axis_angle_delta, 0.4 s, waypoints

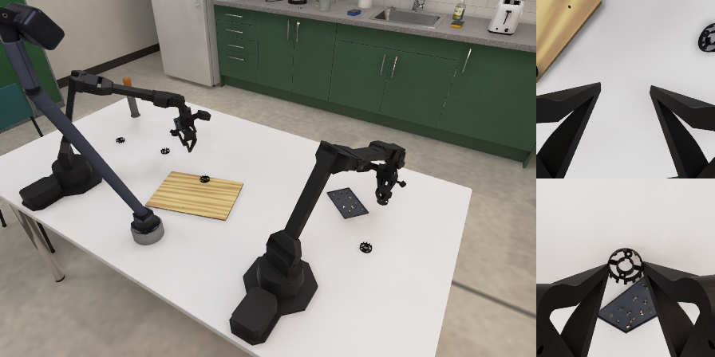R 521 -622 812, 0 2 -100, -99 -13 0, 37. L 396 166 835, 0 0 -100, 44 90 0, 56. Camera -491 -757 1633, 68 40 -62, 52 -86 0

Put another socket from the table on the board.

right position: 2.4 15.5 1.2; rotation: 0.02 -0.07 1.00 7.4; gripper: 3.3
left position: 0.4 12.9 -1.0; rotation: 0.02 0.00 -1.00 21.5; gripper: 5.6
